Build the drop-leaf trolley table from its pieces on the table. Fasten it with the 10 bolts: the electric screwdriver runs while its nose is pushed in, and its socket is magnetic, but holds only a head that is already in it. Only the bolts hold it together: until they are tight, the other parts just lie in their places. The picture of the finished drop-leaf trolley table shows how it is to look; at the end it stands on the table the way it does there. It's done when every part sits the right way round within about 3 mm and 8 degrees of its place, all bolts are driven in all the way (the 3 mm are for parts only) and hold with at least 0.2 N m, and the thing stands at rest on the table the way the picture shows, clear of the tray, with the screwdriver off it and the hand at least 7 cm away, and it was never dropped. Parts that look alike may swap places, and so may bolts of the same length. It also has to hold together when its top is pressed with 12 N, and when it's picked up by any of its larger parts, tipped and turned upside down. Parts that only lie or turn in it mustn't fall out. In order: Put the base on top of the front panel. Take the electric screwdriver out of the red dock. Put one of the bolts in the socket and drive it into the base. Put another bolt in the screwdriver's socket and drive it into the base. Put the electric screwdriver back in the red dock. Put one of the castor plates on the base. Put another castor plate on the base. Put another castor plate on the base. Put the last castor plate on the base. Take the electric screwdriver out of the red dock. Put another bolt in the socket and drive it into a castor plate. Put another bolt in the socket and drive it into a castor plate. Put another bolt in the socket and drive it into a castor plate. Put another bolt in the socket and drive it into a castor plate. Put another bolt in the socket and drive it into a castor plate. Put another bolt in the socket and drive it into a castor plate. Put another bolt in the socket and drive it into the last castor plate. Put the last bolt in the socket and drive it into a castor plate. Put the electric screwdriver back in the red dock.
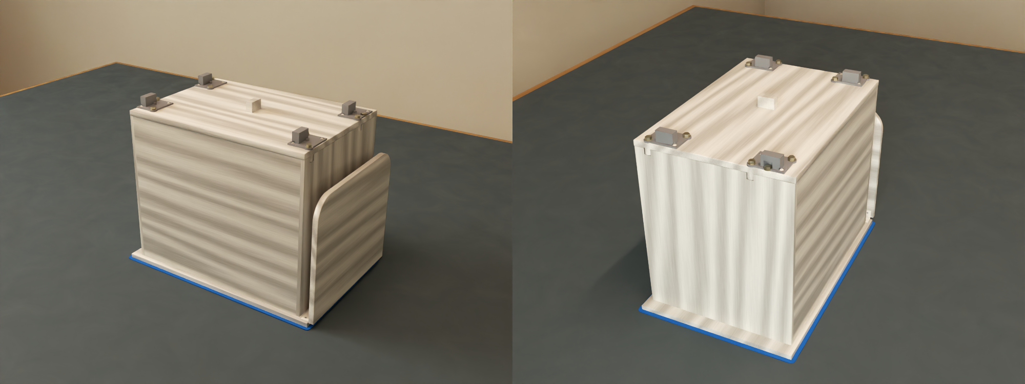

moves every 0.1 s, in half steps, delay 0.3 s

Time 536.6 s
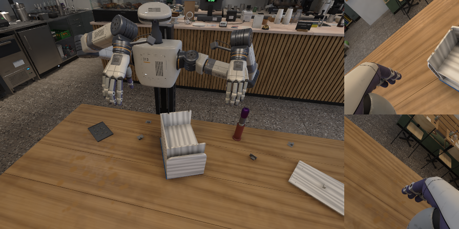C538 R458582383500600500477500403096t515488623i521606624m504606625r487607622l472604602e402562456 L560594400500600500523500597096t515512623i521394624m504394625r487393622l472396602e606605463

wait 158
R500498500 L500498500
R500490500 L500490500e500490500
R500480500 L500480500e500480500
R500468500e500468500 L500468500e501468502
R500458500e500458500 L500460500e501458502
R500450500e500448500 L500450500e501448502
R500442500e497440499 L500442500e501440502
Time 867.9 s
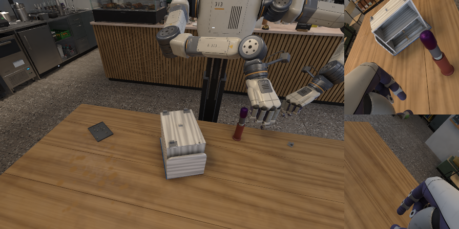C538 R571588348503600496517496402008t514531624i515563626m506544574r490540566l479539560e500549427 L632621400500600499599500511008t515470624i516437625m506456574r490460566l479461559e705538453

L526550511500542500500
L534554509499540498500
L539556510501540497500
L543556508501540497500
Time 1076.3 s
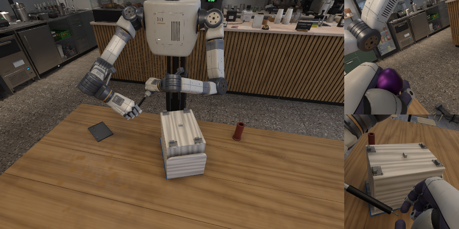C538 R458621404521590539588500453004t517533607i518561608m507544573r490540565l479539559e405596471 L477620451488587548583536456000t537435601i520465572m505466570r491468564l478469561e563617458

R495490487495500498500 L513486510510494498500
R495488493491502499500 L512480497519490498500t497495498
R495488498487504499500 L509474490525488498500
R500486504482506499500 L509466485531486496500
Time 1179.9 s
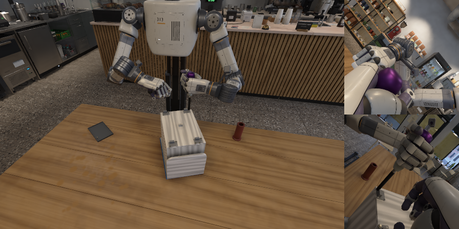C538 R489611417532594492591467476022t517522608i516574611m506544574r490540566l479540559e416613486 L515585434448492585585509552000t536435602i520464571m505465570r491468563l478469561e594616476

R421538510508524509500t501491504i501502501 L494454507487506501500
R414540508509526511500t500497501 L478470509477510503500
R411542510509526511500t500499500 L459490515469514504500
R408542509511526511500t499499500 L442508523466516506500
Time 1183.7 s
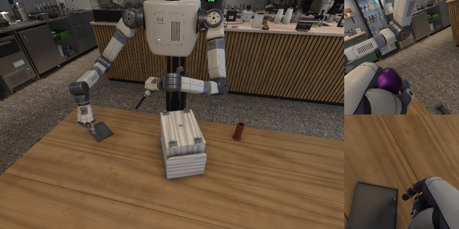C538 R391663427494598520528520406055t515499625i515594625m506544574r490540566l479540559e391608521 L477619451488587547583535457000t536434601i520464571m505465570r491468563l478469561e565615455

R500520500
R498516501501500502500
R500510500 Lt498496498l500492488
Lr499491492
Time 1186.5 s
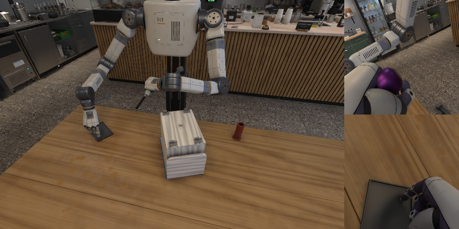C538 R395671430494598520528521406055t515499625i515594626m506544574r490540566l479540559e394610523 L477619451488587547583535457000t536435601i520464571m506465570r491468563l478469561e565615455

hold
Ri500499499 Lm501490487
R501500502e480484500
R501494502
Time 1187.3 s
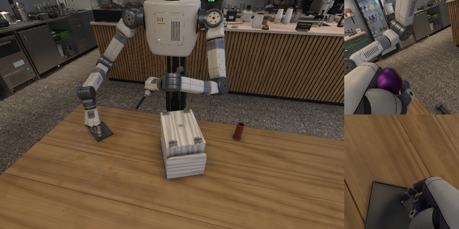C538 R396670430494598520528521406055t515499625i515594625m506544574r490540566l479540559e391608524 L477619451488587547583535457000t536435602i520464571m505465570r491468563l478469561e565615455

R500460500
R500474500
R500488500 Li501493482
hold
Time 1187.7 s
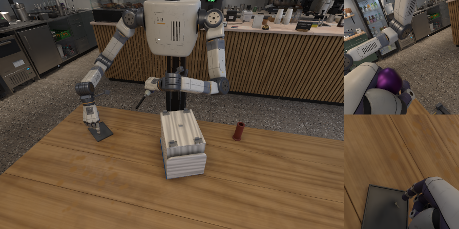C538 R396662430494598520528521406055t515499625i515594626m506544574r490540566l479540559e389606524 L477619451488587548583535457000t536435602i520464571m505465570r491468563l478469561e565615455

hold
hold
hold
Lt498495496
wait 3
R499500498499500498500t500505499i500495498
R498504496495502498500t500509494i500490490 Ll501491488
R497506493491506495500t500512487i500489487 Ll500491488
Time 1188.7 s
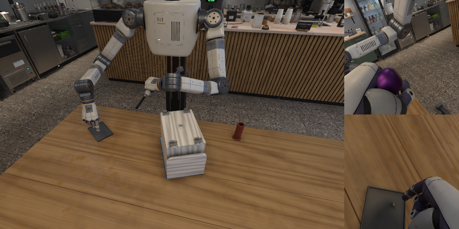C538 R396661430494598520528521406055t515499625i515594626m506544574r490540566l479540559e389606524 L477619451488587547583535457000t536434601i520464571m505465570r491468563l478469561e565615455

R497512488488510492500t500512484i501489485
R496516485483514490500t501510487i502490490 Lt498496498
R497520482480516489500t501512493i501490495 Ll499489488
R496518480477518488500i501491499 Li502493482
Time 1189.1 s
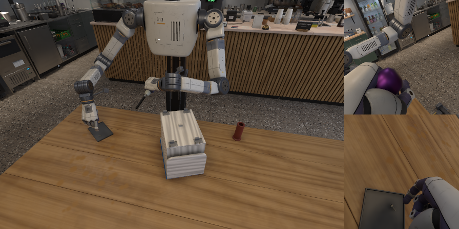C538 R396662428498599515526515404034t516513613i515580613m506544574r490540566l479540559e390607525 L477619451488587547583535457000t536434601i520464571m505465570r491468563l478469561e565615455

R497518482480516489500t501511499i501488500
R498514486483514492500t501507500i501488500
R498510490489510494500t501505500i501495500
R497508493492506497500t501505500i501496500
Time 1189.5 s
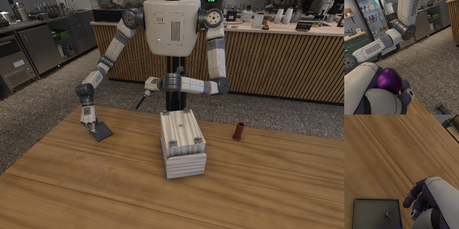C538 R395666424507600501515500401016t517525606i517568608m506544574r490540566l479540559e394610528 L477619451488587547583535457000t536435601i520464571m505465570r491468563l478469561e565615455

Rt500505500i500499500
Rt500500498i501492497m500500499r500500499l500500499
Rt501508495i503486493m500500497r500500497l500500497 Ll499489487
Rt502514491i504483489
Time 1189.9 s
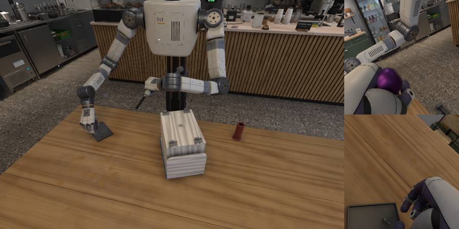C538 R395667422510599495510494401005t518532606i518560608m506544574r490540566l479540559e396612529 L477619451488587547583535457000t536435601i520464571m505465570r491468563l478469561e565615455

Rt501512495i501490494m500500497r500500497
Rt499497503i497510505m500500502r500500502l500500502
Rm500500503r500500502l500499503
Rt499496503m500500502
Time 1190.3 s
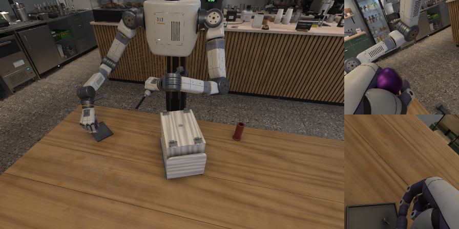C538 R395667422509599494510494401000t518538602i520550603m506544571r490540563l479540556e396612529 L477619451488587547583535457000t536435601i520464571m505465570r491468563l478469561e565615455

Rt500498502m500500501r500500502
R503502501
R506512499 Lt497495498m501490486
R510526498
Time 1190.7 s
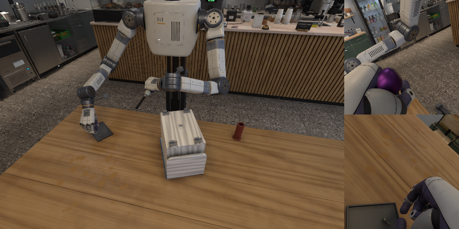C538 R395667422509599495510494401001t517535606i518559608m506544574r490540565l479539559e396612529 L477619451488587547583535457000t536435601i520464571m505465570r491468563l478469561e565615455

R508534499
R506534499
R503530501
R500522500
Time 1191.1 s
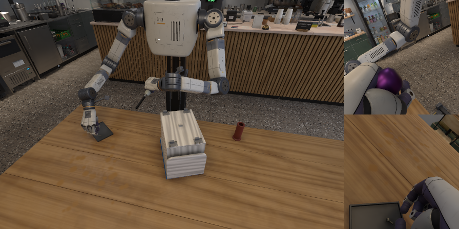C538 R396672422509599495510494401001t518535606i518559608m506543574r490540566l479539559e398613529 L477619451488587547583535457000t536435602i520464571m505465570r491468563l478469561e565615455

R500514500
hold
R500500500
hold
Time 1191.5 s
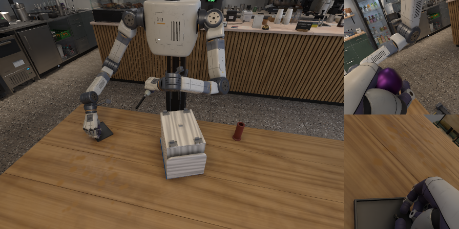C538 R397676422509599495510494401001t518535606i518559608m506543574r490540566l479539559e399614528 L477619451488587547583535457000t536435602i520464571m505465570r491468563l478469561e565615455

hold
R500502500
R500508500 Lm502490487
R502512499
R502512499
R500508500 Lt498495496
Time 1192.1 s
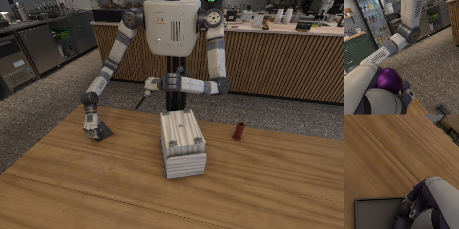C538 R397677422509599495510494401001t518535606i518559608m506543574r490540566l479539559e399614528 L477619451488587547583535457000t536435602i520464571m505465570r491468563l478469561e565615455

R501508502
Rt500499501
R500506500 Li501493483
Rt500499502
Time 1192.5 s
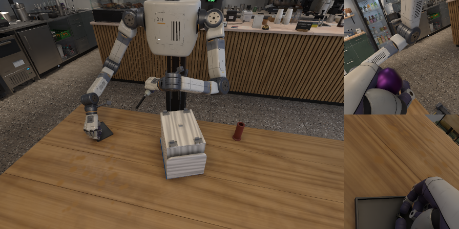C538 R397678422509599494510493401001t518535605i518559608m506543574r490540566l479539559e400614527 L477619451488587547583535457000t536434601i520464571m506465570r491468563l478469561e565615455

R501504502t500499502
Rt500501501i500499500r500500499
Rt500503499i500496498m500500498r500501498l500501499 Lt498495498
Rt501504498i501495497m500500497r500500497l501500497
Rt501505498i501495497m500500497r500500497l501501497 Lt498496498
Ri501497499m500500497r500500497 Ll500489487
R500502500i500498500m500500497r500500497l501501498
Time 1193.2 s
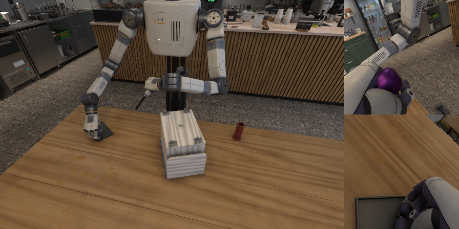C538 R397678422509599494510494401000t518538604i519556606m506543572r490540565l479539558e400614527 L477619451488587547583535457000t536435602i520464571m506465570r491468563l478469561e565615455

R500502500t500502500i500498500m500500497r500500497l500500498
R500504500t500502500i500497499m500500497l500500498
Rt500503500m500500497r500500497l500500498
Rt500502500i500497499m500500497l500501498
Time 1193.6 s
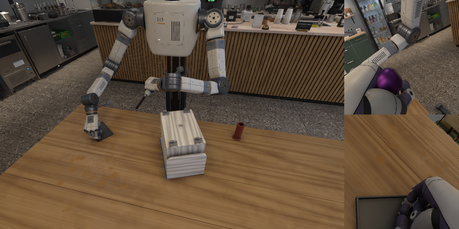C538 R397679422509599494510494401000t518540604i519554606m506543569r490540561l479540555e400614527 L477619451488587547583535457000t536435601i520464571m506465570r491468563l479469561e565615455

Rt500501501i500499500m500501498r500501498 Li502493483
R500506500r500502499 Lm501490487l499489488
Rm500500501r500502500l500500501
Rr500501501
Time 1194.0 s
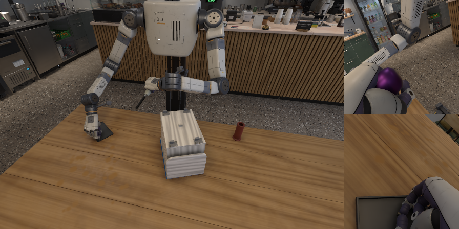C538 R397678422509599494510493401000t518540604i519554606m506544565r490540558l479540553e400614527 L477619451488587547583535457000t536435601i520464571m506465570r491468563l479469561e565615455

R500504500m500500502
hold
Ri500498499
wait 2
Rr500500501e467476499
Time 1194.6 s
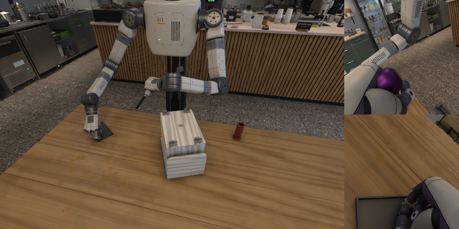C538 R397678422509599494510493401000t518540604i519554606m507544567r490542559l478541554e400614527 L477619451488587547583535457000t536435602i520464571m505465570r491468563l478469561e565615455

R500502500m500500501l501500501
R498498501m500500502r500499502l501499502
R499492503
R498486501
R500484500t500502500i501497499
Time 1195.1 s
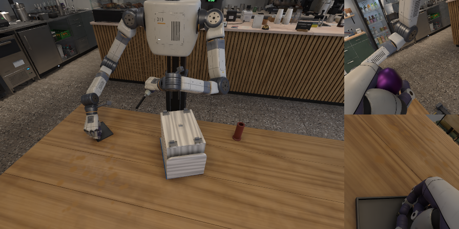C538 R397678422509599494510494401000t518541604i519554606m507544567r490542560l479540554e395611527 L477619451488587547583535457000t536435602i520464571m505465570r491468563l478469561e565615455

R500486500t500503499i501496499
R500492500t500504498i501496498
R500496500t500505497i500495497m500500499r500501499l500501499
Rt501506497i501494497 Li501493482
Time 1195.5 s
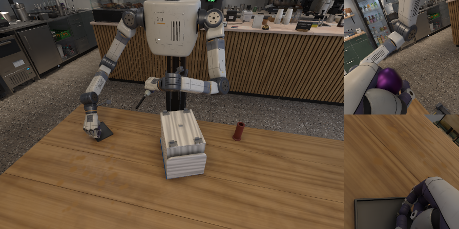C538 R397676422509599495510494401000t518540605i519554607m507544568r490541561l479540555e395610528 L477619451488587547583535457000t536435602i520464571m505465570r491468563l478469561e565615455

Ri501493496m500500498r500501498
Rt501507496l500500499
R500498500t501508496
R500488500i502492495m500500499r499500499l500500499
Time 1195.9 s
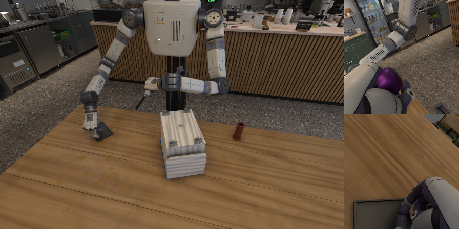C538 R397675422509599495510494401000t518540606i519553607m507544568r490542560l479540555e394610528 L477619451488587547583535457000t536435602i520464571m505465570r491468563l478469561e565615455

R500476500t501509495m500500498r499500498l500501499
R502464499502496499500i502491494
R504454498503490497500t501511494i500490494r500501498l500501499
R515448494504482494500t502511493i500489493m500501499l500500499
